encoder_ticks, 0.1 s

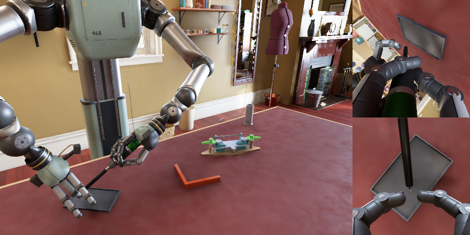R joints 54 58 -85 88 -50 11 114, 474 -260 810, 0 50 -86, 100 0 0, 15, tips 0 -17 129, 23 103 129, 0 16 131, -23 103 129. L joints 43 26 -75 86 -34 4 -7, 478 -123 868, 4 -86 -52, 67 40 -63, 22, tips 0 9 145, 23 5 140, 0 -31 148, -23 4 141. Torso joints 825. Base. Camera 1124 -318 1256, -79 50 -35, 54 84 -2
2665,2709,1078,3044,1478,2170,3340,15,0,-17,129,23,103,129,0,16,131,-23,103,129,2532,2342,1197,3022,1660,2096,1969,22,0,9,145,23,5,140,0,-31,148,-23,4,141,825,0,0,2048

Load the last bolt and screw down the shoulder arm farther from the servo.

2670,2718,1082,3051,1469,2175,3341,15,0,-17,129,23,102,130,0,16,131,-23,102,130,2533,2342,1197,3023,1660,2096,1970,7,0,-15,131,23,5,140,0,7,133,-23,4,141,825,0,0,2048
